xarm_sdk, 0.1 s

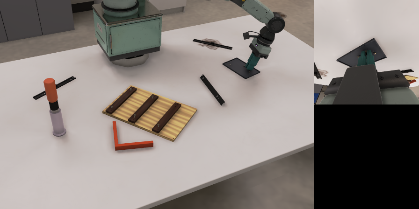R 329 465 22, -7 -30 -95, 97 -22 0, 6. Camera 1382 -508 884, -70 34 -63, 42 91 2
arm.set_servo_cartesian([328.9, 465.0, 21.6, -179.9, 18.1, 77.1])
arm.set_gripper_position(55)

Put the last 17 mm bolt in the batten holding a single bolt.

arm.set_servo_cartesian([328.8, 462.9, 28.6, -179.9, 18.1, 82.6])
arm.set_gripper_position(1)
